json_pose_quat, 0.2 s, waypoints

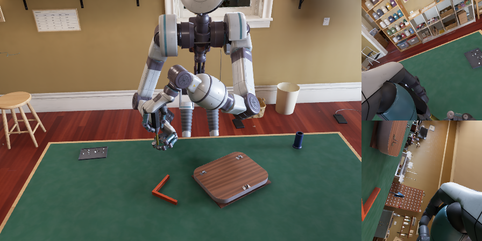R 663 -249 931, 82 -55 -18, 58 77 26, 0, tips 24 48 133, 28 64 135, 9 55 83. L 659 -249 1056, -1 1 -100, -40 92 1, 22, tips 22 -36 153, 34 -78 154, 8 -80 154. Base. Camera 1793 -144 1795, -85 0 -53, 2 100 -3
{"right": {"position": [0.663, -0.249, 0.931], "rotation": [0.633, 0.320, 0.697, -0.105], "gripper": 0.000, "thumb": [0.024, 0.048, 0.133], "index": [0.028, 0.064, 0.135], "middle": [0.009, 0.055, 0.083]}, "left": {"position": [0.659, -0.249, 1.056], "rotation": [0.003, 0.205, -0.979, -0.007], "gripper": 0.022, "thumb": [0.022, -0.036, 0.153], "index": [0.034, -0.078, 0.154], "middle": [0.008, -0.080, 0.154]}, "base": [0.000, 0.000, 0.000]}

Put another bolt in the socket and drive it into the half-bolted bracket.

{"right": {"thumb": [0.025, 0.052, 0.131], "index": [0.028, 0.062, 0.134]}, "left": {"position": [0.658, -0.248, 1.048], "rotation": [0.003, 0.211, -0.977, -0.007], "gripper": 0.007, "thumb": [0.025, -0.064, 0.144], "index": [0.032, -0.067, 0.150], "middle": [0.008, -0.066, 0.149]}}
